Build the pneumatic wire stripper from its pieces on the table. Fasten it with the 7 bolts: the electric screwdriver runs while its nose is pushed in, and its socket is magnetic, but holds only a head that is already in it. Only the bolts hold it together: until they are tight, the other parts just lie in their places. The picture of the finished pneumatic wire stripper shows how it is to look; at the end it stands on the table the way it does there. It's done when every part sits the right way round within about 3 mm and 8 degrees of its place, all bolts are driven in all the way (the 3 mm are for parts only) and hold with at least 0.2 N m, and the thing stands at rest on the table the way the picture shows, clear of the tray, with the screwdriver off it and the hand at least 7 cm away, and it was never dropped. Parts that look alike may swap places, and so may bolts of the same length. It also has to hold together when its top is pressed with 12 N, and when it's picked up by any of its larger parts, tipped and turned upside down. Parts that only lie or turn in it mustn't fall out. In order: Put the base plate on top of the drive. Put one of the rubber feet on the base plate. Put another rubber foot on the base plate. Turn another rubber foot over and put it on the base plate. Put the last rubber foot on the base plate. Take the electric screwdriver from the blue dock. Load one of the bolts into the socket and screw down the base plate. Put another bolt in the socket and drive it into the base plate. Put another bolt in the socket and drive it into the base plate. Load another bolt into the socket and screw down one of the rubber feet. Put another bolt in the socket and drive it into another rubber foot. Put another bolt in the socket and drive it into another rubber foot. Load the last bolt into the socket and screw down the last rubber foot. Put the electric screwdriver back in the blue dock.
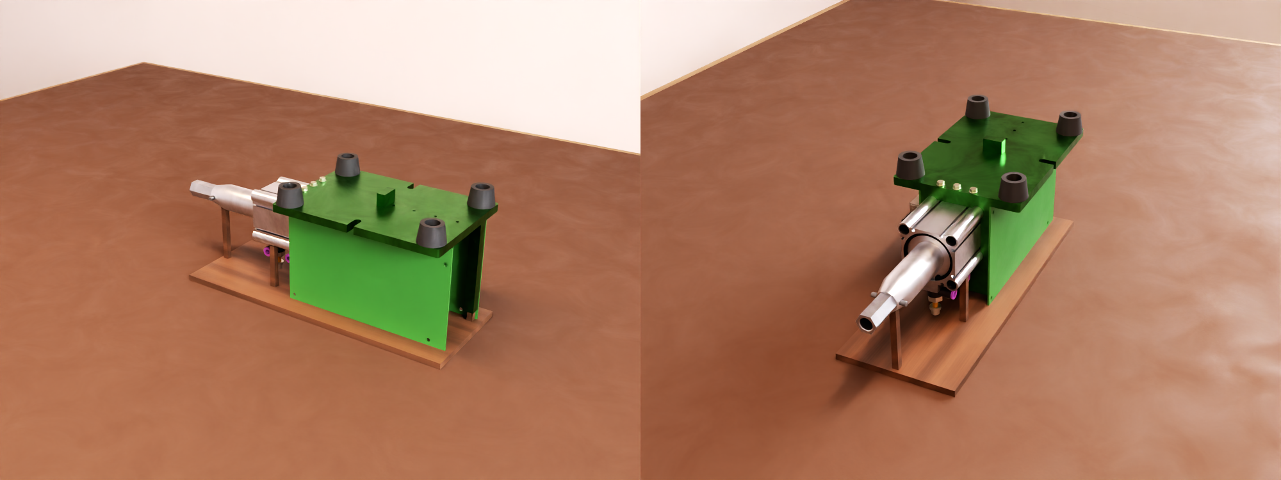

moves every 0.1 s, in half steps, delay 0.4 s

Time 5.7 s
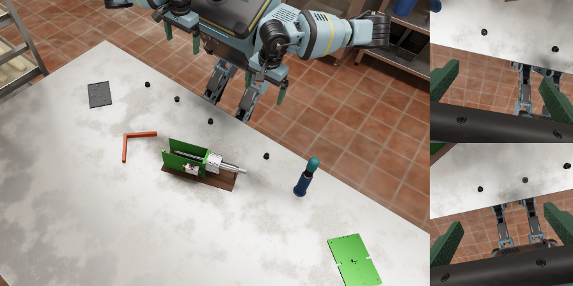C554 R475677481500600499421501562110e417654521 L542689437501600500421500562110e616642456

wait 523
B500502500
B501507500
B502512500
B502516500
B503521500
B504525500
B504528500
B504530500
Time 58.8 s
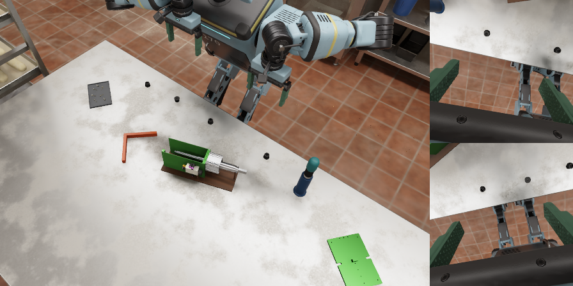C554 R479677478500600499421501562110e420654518 L545689434501600500421500562110e620642452

B505533500
B505535500
B505536500
B505536500
B505536500
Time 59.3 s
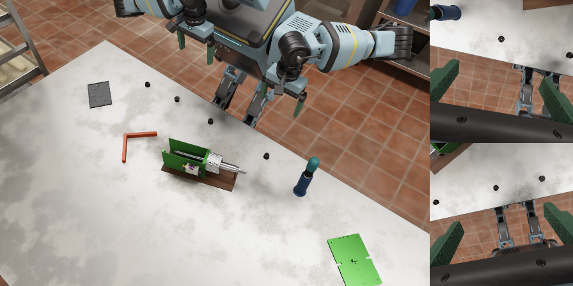C554 R490677466500600499421501562110e431654506 L556689422501600500421500562110e631642441

B505535500
B505534500
B504532501
B504529501
B504526500
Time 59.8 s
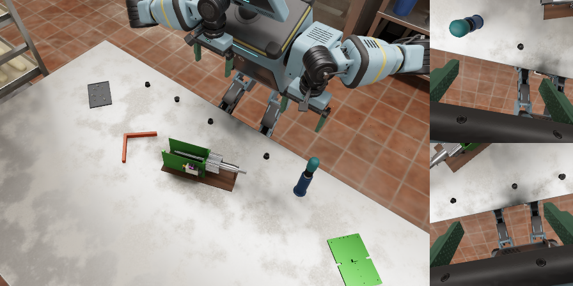C554 R504677452500600499421501562110e446654491 L570689408500600500421500562110e645642426

B503522500
B503518500
B502514500
B501509500
B501505500
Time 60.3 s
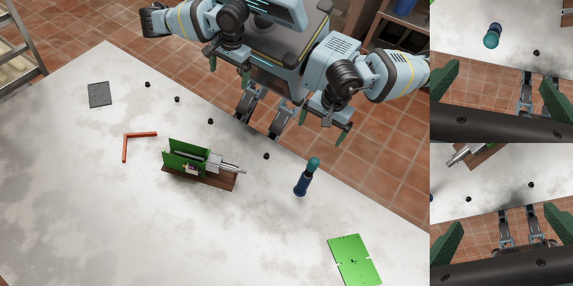C554 R515677440500600499421501562110e456654480 L581689396500600500421500562110e656642415

hold
hold
hold
hold
hold
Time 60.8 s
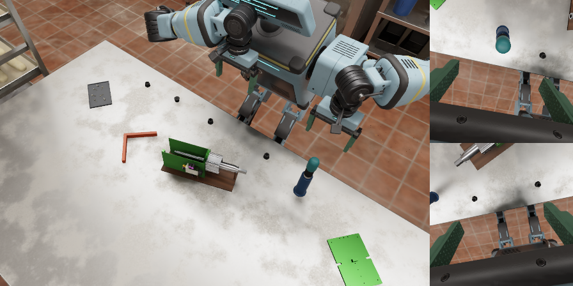C554 R518677437500600499421501562110e460654476 L584689393500600500421500562110e659642411

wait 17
L501500498
L503500493499500502500
L507498488e507506503
L512498481498500504500e510508507
L515498474498500506500e515512506
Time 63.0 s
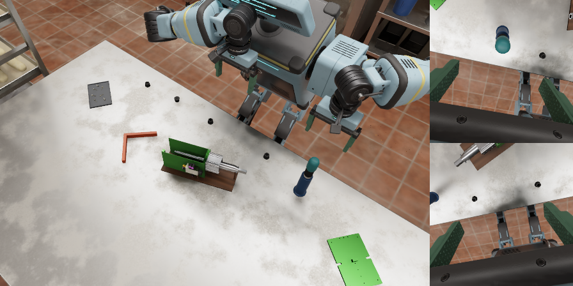C554 R518677437500600499421501562110e460654476 L584689393501600500421500562110e659642411

L519498467499500508500e517516505
L523500462499500508500e521520507
L529502458497500507500e521526507
L532504455497502507500e524530506
L536508452496502509500e524532506
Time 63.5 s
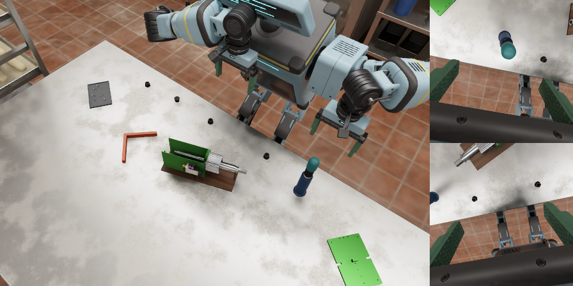C554 R518677437500600499421501562110e460654476 L588688387496600499421497562110e663645413

L540512447496502509500e524536506
L543518446496504509500e521540502
L543524446497506507500
L543530446497506507500
L541538446499508506500
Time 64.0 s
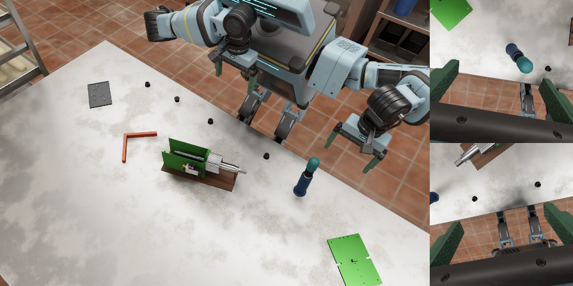C554 R518677437500600499421501562110e459654476 L597690373487599497423492563110e669654414

L537542449498510504500e506544492
L535546450497512503500e504548486
L531550452497514501500e500548485
L526554455498516499500e493542482
L520558458499518497500e490544478
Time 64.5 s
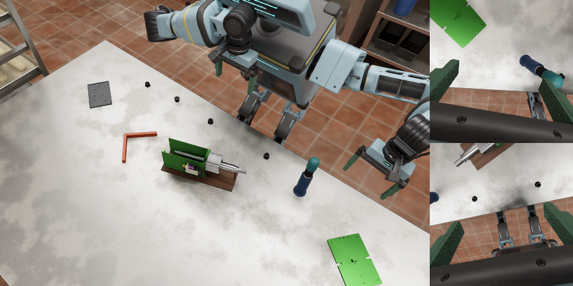C554 R518677437500600499421501562110e460654476 L608699359479598497429487569110e673667413

L515552459499520497500
L510550461498520495500
L507552464499520493500
L503546467499522493500
L501542468498522490500e476518475
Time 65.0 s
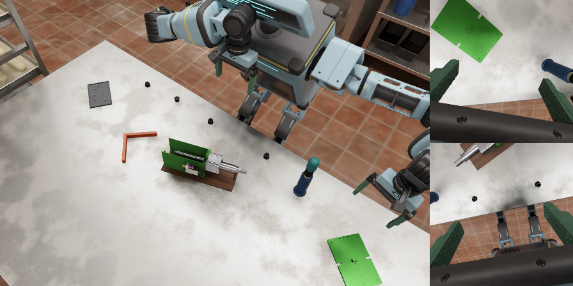C554 R518676437500600499421501562110e460654476 L615713346478598499441488580110e671679407

L500536470498520490500e477508477
Re500504500 L499530471498520490500e477504477
L500528474498520488500
L502512470495522487500
L501508472494520489500e478492480
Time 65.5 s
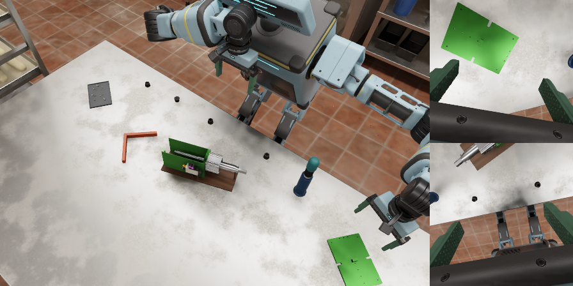C554 R518676437500600499421501562110e459652477 L616725337486599501458493591110e664685400

L502514481498514490500
L503508484499512491500
L503506488499510493500e489496489
L500502489498508495500
L501500492
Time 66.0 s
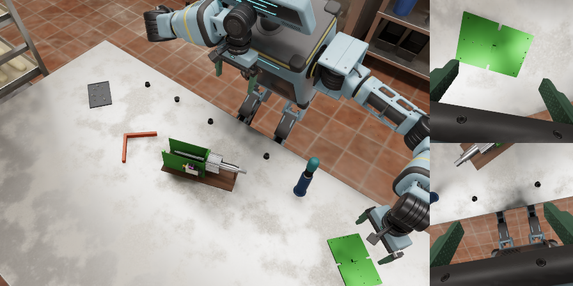C554 R518676437500600499421501562110e459653476 L616731330495600501473498596110e659686395

L502502496499502497500
hold
hold
hold
hold
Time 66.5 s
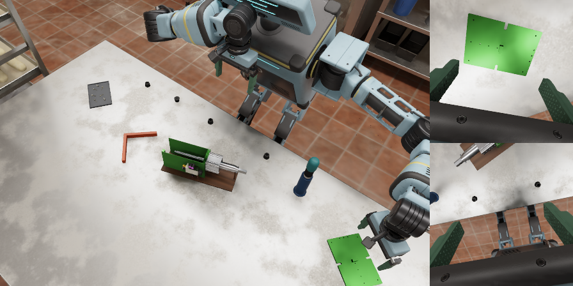C554 R518677437500600499421501562110e459653476 L617732328500600500480500598110e656686393

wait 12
R502502501501502498500
R506504501502502494500
R511506500502504490500
R515508500503508488500e493506501
R519510502504510485500
R523510501507512479500e489512504
R528510501508514475500
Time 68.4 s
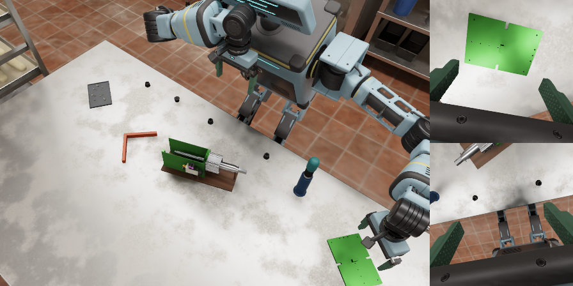C554 R519677437503600500422502563110e459655476 L617732328500600500480500598110e656686393

R533508503509516473500e488518503
R537506505511518470500e485516504
R539504506514522467500e482520506
R543498505519526465500e484522506
R549492508523528462500e485524504
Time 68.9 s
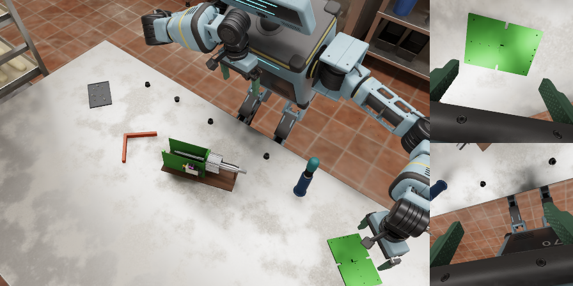C554 R525680437522597504431512572110e456658477 L617732328500600500480500598110e656686393

R552482511526528459500e484522506
R553472514531530459500
R553466514537532459500e486522507
R552454516542532457500e485512511
R549448517549534458500e484512513
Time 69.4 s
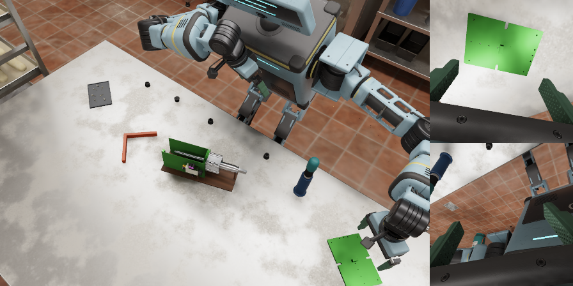C554 R538679439555583511456518588110e452663478 L617732328500600500480500598110e656685393

R545440513555534458500e485512511
R539436506561534459500e485516509 Le500500500
R530430500566532458500e486512512
R522436490573532457500 Le498506499
R512434481577532457500e486514513
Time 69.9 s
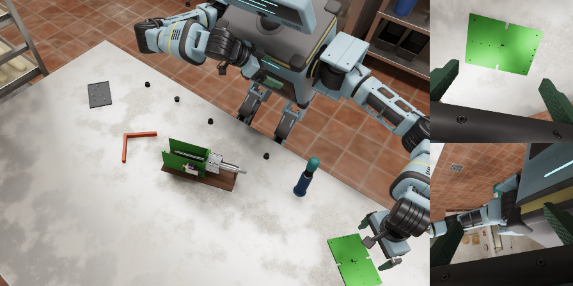C554 R552667443586549515489490599110e448668481 L617733328501600500480500598110e656685393

R502444470581530458500 Le500504500
R493450460585528458500
R484464450590528458500
R478474445592528459500
R470494439593526460500
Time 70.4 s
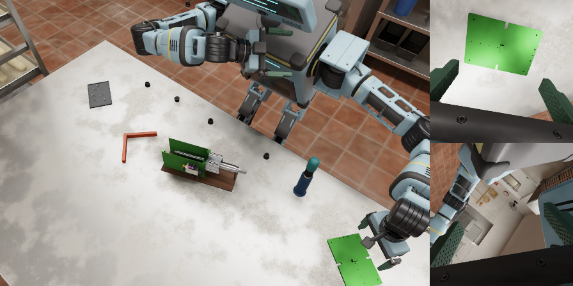C554 R558648441600503502500430572110e445671484 L617732328500600500480500598110e656685393

R464512437595524460500
R458530436595526460500
R456548440595528460500
R455566448595528460500
R453582458593530461500
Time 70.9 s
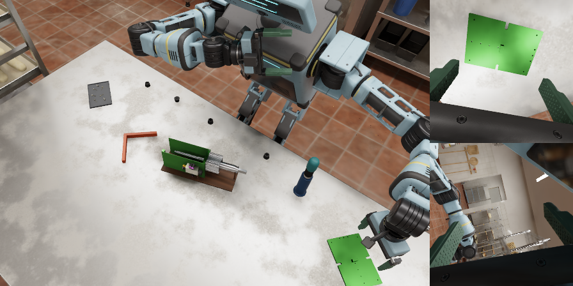C554 R552642426591477466474404495110e441675488 L617732328500600500480500598110e656686393

R452596469591532465500
R452606484590532469500
R454614500586534472500e489506515
R455618513583536474500
R455616529579536479500
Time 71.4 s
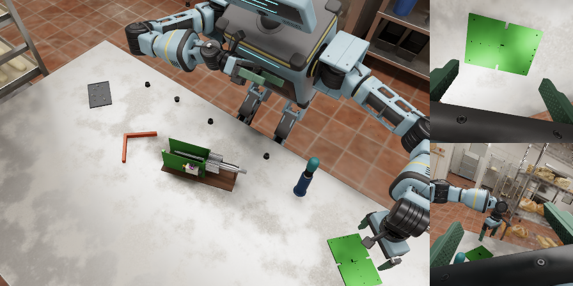C554 R539659412569495428434457439110e437679492 L617732328500600500480500598110e656686393

R455614544575536482500
R457610555573538488500
R459600565569538492500
R460592572565536495500
R462582579559534499500
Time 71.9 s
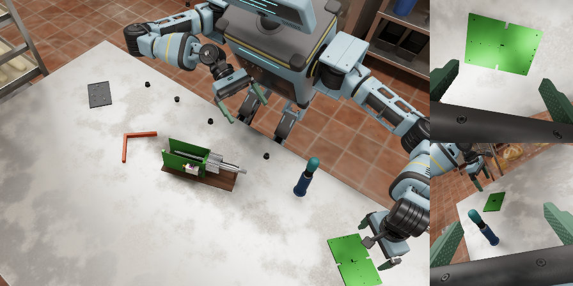C554 R527691416548542423412523458110e435682497 L617732328500600500480500598110e656686393

R463570582553532503500e494506508
R464560580550532506500 Le500498500
R464550578547530507500e497506507
R466540575542526509500
R469534572537522509500e496510505
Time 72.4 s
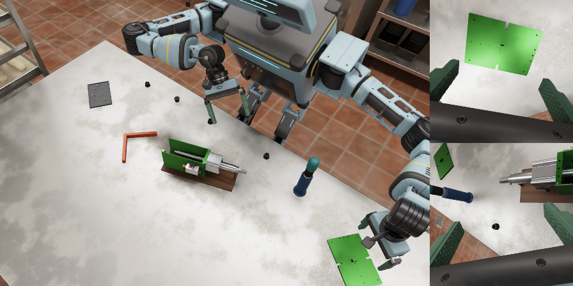C554 R516717435528580447409540512110e432684500 L617732328500600500480500598110e656687393

R472522564530520511500 Le500496500
R475518559528516512500e498504504
R479514550524514510500
R482512542520512509500
R483504534516508509500e498502504
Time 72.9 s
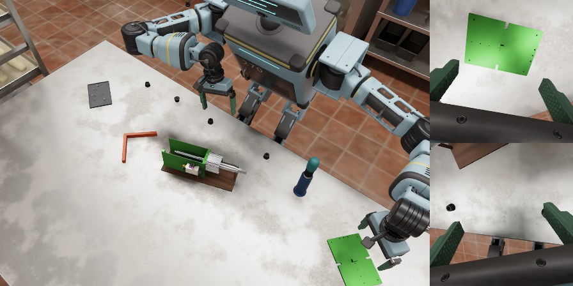C554 R506729457512597478415521548110e431685503 L617732328501600500480500598110e656686393

R486504527512506507500
R492504518507504503500
R496502509504502502500
R498500504502502501500
hold
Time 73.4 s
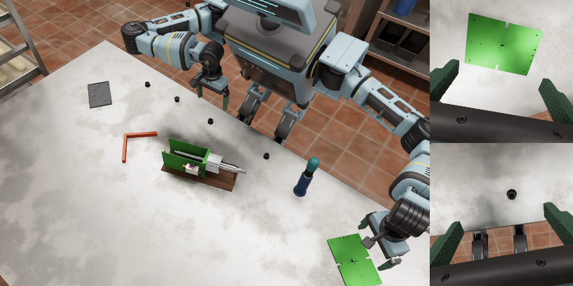C554 R501732469502600496420504560110e431686504 L617732328500600500480500598110e656686393

hold
hold
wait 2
R500506500500500500460 L500506500500500500460
R500518500500500500460 L500518500500500500460
R497536501500500500460 L500540500500500500460
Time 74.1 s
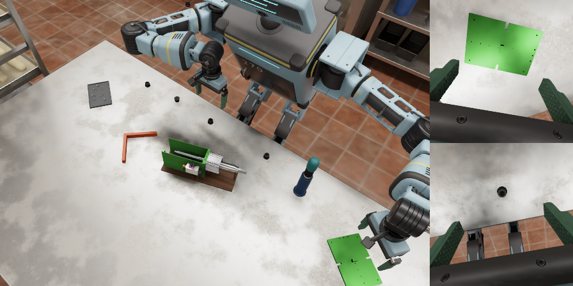C554 R500732471500600499421501562110e431686504 L617732328500600500480500598110e656686393

R498562499500500500460 L500566500499500502460
R499582497500500500467 L498582499499500502460
R502588496 L496588498500500500468
R503580499 L496580498
R502560501 L501558498
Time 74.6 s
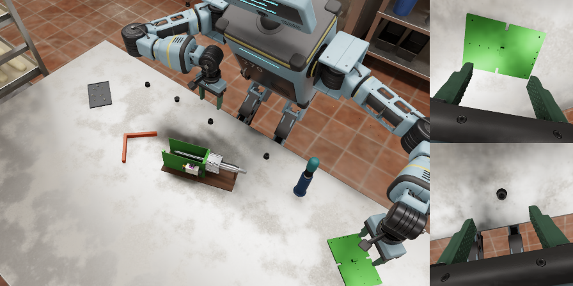C554 R500741471500600500421501562059e431692505 L617741328500600500480500598060e657688393

R499536502 L504532500
R499514502 L502512501
hold
hold
L500500500
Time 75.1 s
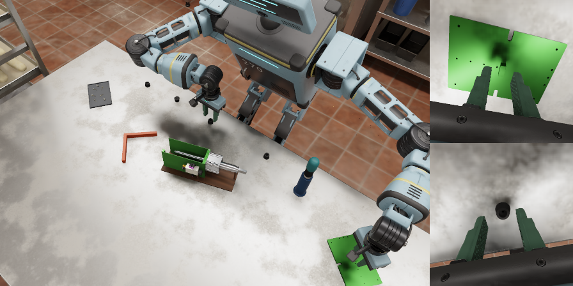C554 R500759471500600499421501562040e432704508 L617759327500600500480500598028e655692393

hold
L500500500
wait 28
R500502500 L500502500
R502506501 L499510502
R502512501 L499518502
R502518501 L501522503
R502520501 L502522501500500500472
R500518500e501504494
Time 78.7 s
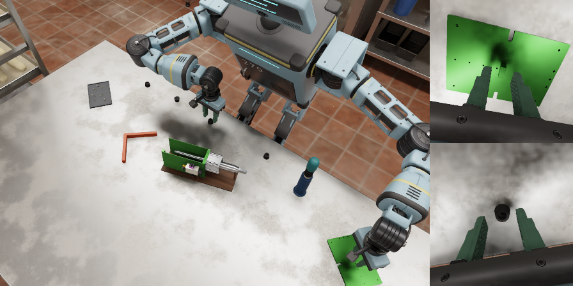C554 R500760471500600499421501562040e432704508 L616760327500600500480500598028e655692393

R500514500 L500504500e499494497
R500506500
hold
R500502500502500501500
R500500500502500501460
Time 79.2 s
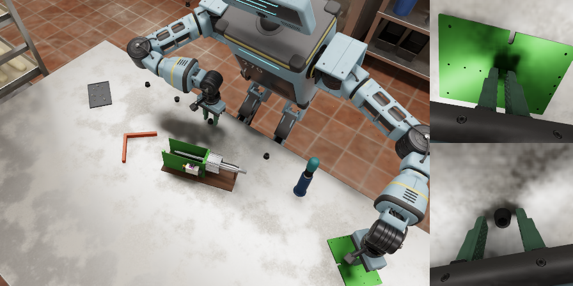C554 R500765471500600499421501562040e432706508 L617764328500600500480500598008e655693393

hold
hold
hold
hold
hold
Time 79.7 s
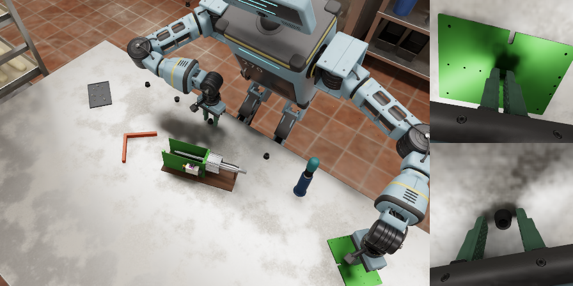C554 R500765471500600500421500562040e433706507 L617764328500600500480500598007e655692392

R500500500
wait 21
R500496500 L500492500
R497490501 L500480500
R497480501 L489462504500508500500
R499468502 L471444518502522501500
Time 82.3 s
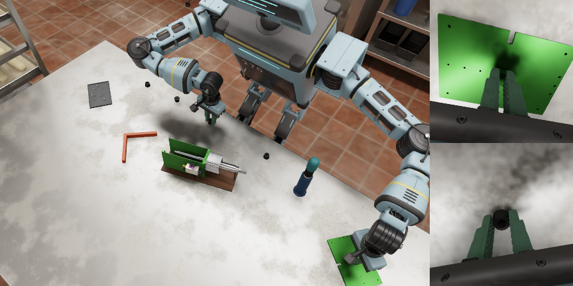C554 R500765471500600500421500562022e433706507 L617764328500600500480500598007e655693392

R502464501 L449438528500532500500
R502472501 L428446537500534500500
R500482500 L415456542502536501500
L414460548502536501500
L417460552500536500500
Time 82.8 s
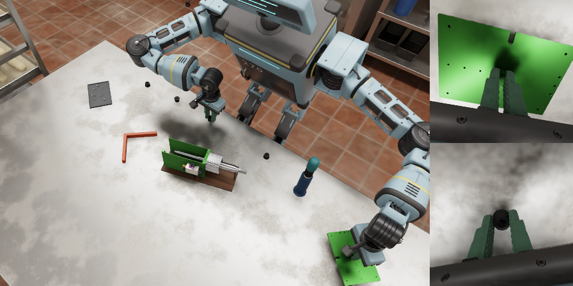C554 R500759471500600500421500562022e432702507 L610754331500600500494500600007e656690393

L415458551500536500500
L413458550500536500500e464494478
L412462549502536501500
L412466549502536501500
L414474554500536500500
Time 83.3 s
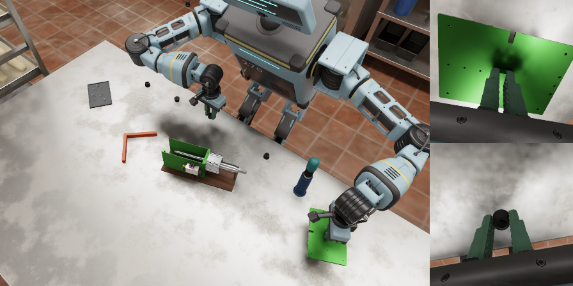C554 R500756471500600500421500562022e432701506 L587742344500600500529500596007e650690389

L413476556499536502500e446498475
L415476557500534500500
L417476558500534500500
L412482558501536503500
L412492558502536501500
